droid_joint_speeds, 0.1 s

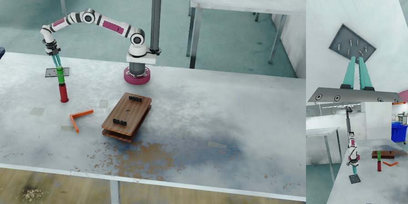R joints 85 62 56 -25 84 -155, 37 -500 60, -3 15 -99, -72 69 13, 10. Camera 1758 244 1191, -79 -6 -62, -11 99 4

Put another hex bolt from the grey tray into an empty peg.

[0.11, 0.17, -0.32, 0.12, -0.04, -0.45, 0.87]
